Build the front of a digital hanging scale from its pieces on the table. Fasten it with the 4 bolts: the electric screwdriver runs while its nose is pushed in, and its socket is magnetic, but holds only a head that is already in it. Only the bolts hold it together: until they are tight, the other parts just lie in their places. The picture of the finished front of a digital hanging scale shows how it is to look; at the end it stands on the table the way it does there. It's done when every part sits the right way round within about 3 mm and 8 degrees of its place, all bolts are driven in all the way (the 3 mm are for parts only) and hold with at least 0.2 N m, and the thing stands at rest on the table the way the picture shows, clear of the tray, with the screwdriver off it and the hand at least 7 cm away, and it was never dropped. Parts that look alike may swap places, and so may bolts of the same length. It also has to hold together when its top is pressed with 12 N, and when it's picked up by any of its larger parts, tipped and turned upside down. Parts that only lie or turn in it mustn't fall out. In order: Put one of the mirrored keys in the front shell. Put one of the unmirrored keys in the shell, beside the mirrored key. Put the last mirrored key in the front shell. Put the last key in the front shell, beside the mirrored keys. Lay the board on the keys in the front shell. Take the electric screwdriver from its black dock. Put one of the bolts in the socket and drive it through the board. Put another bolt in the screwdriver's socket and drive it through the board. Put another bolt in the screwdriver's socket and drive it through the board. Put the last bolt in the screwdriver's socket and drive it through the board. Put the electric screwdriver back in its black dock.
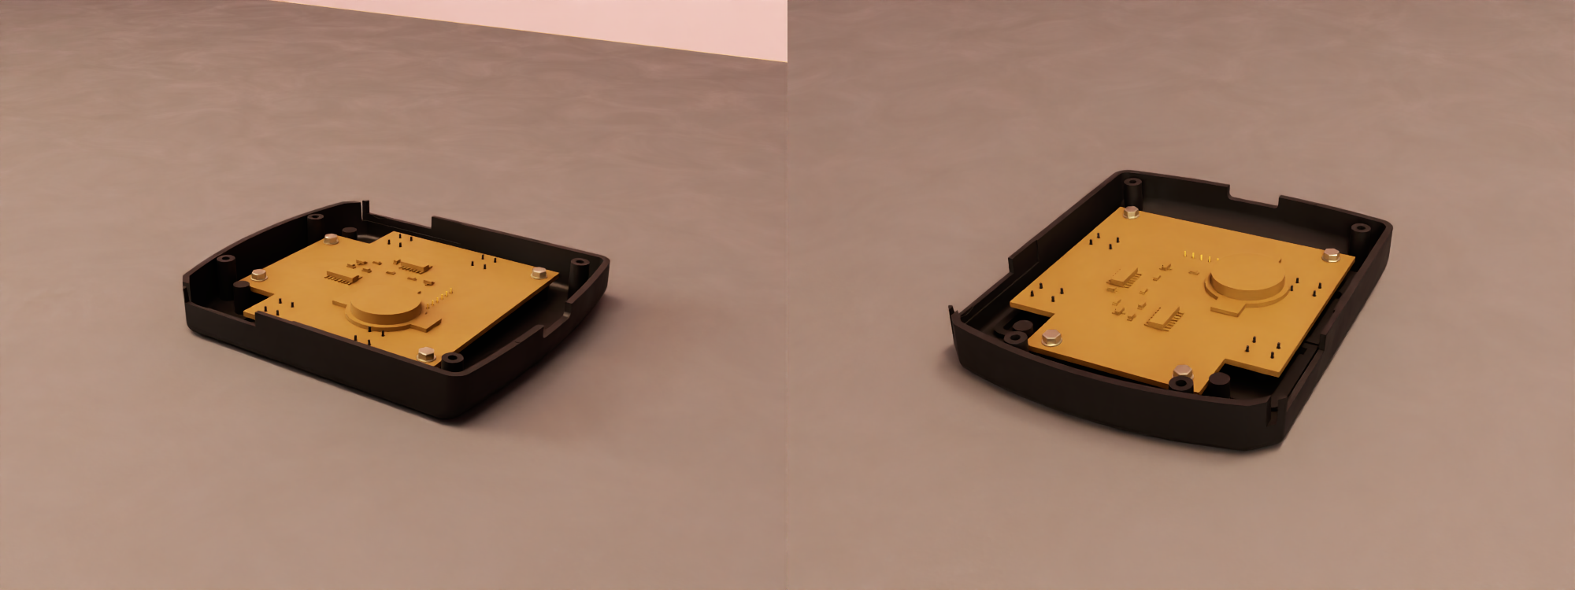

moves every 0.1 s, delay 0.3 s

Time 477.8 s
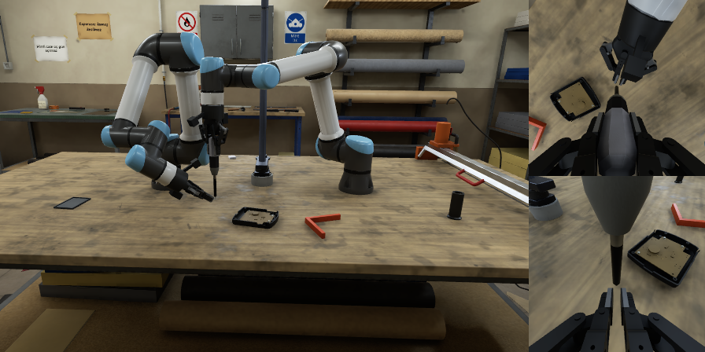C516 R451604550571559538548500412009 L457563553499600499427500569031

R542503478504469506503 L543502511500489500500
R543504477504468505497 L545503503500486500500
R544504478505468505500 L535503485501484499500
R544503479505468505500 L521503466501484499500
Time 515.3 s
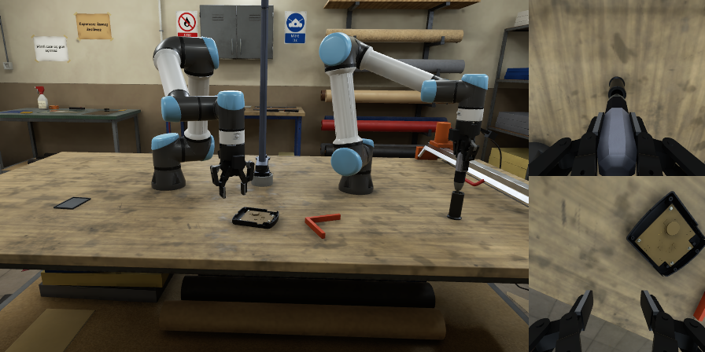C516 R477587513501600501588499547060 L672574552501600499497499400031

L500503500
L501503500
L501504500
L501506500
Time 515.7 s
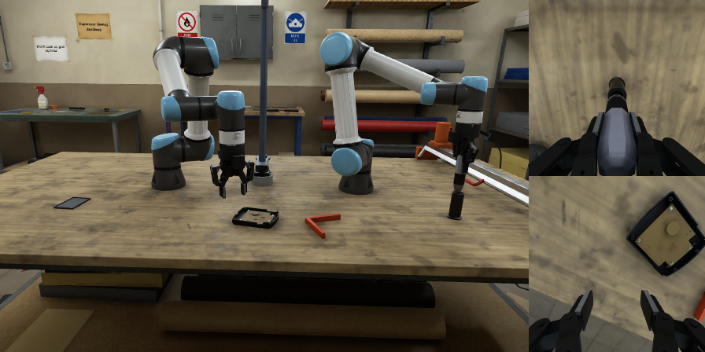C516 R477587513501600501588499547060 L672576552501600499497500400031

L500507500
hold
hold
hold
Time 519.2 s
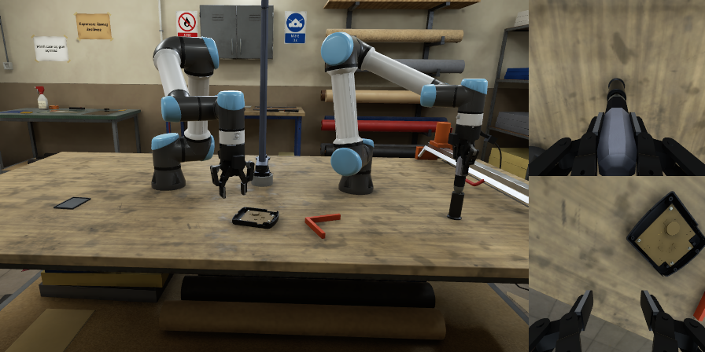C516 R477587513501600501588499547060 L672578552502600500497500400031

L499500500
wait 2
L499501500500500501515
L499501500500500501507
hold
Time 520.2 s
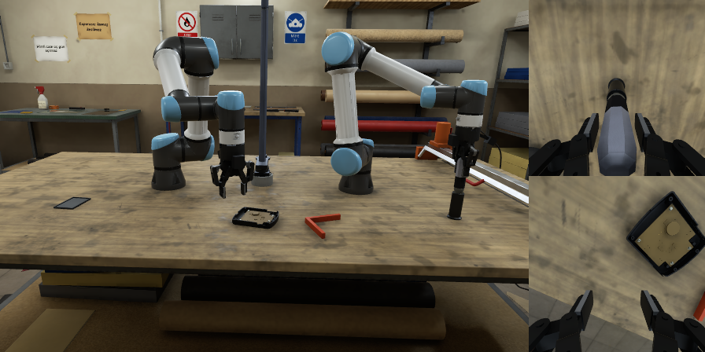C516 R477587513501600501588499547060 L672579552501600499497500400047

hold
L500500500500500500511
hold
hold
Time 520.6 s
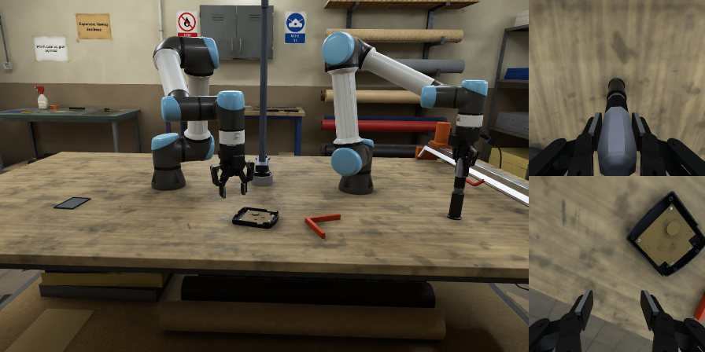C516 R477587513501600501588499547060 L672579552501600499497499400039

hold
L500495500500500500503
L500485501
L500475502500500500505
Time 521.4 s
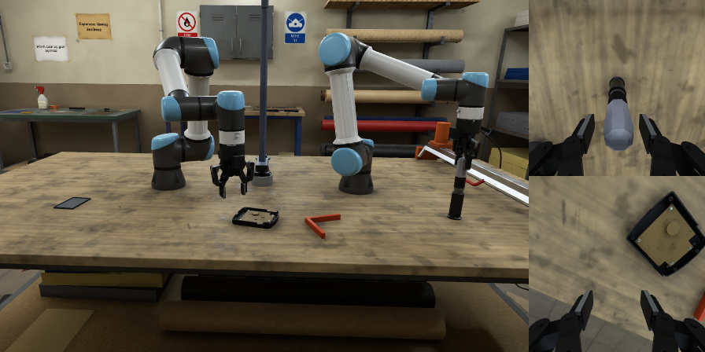C516 R477587513501600501588499547060 L672571553502600499497499400058

L501482499
L501489499
hold
L501500499500500501504
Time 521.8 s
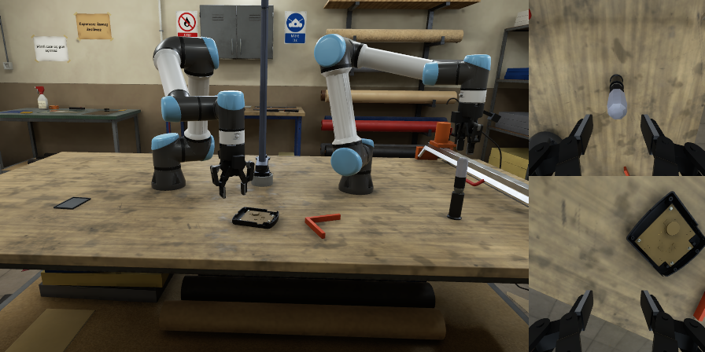C516 R477587513501600501588499547060 L672558552502600499497499400061

hold
L500500500
hold
hold
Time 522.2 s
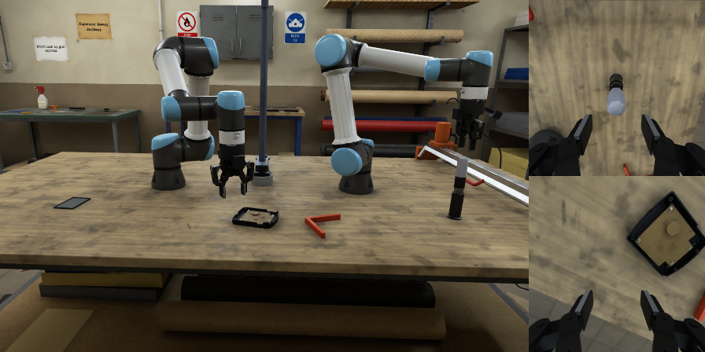C516 R477587513501600501588499547060 L672557552501600499497499400065

hold
hold
L500500500500500500503
L500500500500500500503
L500500500500500500495
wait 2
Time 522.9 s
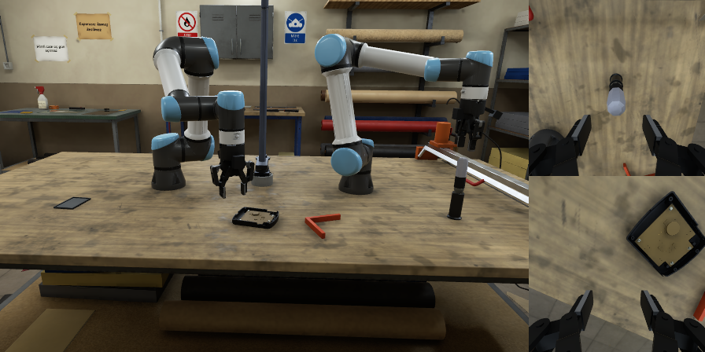C516 R477587513501600501588499547060 L672556552501600499497499400067

hold
hold
hold
hold
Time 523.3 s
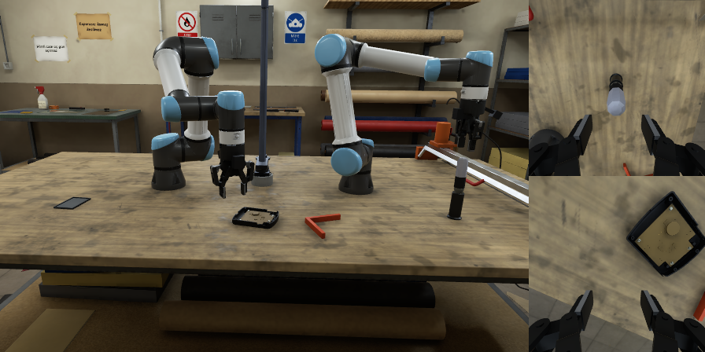C516 R477587513501600501588499547060 L672556552501600499497499400062

hold
hold
hold
hold
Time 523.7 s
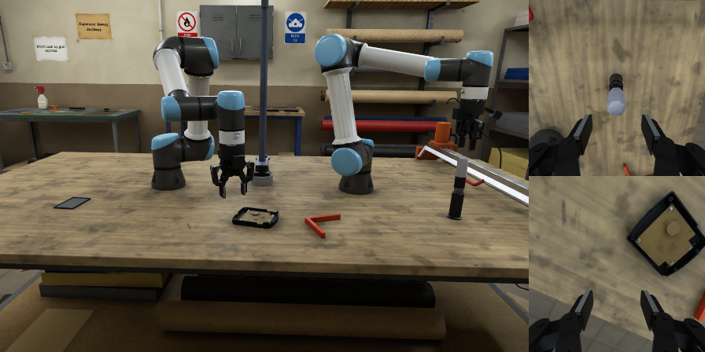C516 R477587513501600501588499547060 L672556552501600499497499400062

hold
hold
hold
hold
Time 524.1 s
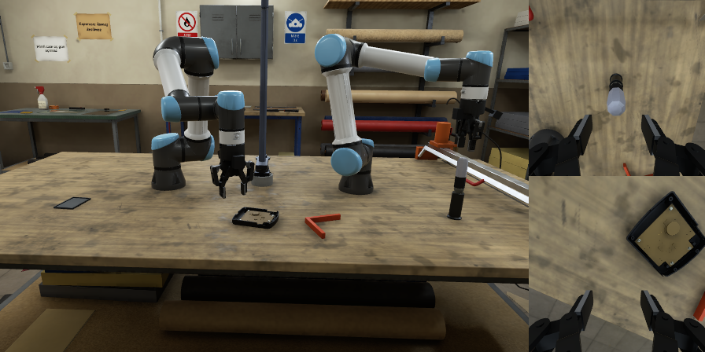C516 R477587513501600501588499547060 L672556552501600499497499400062

done
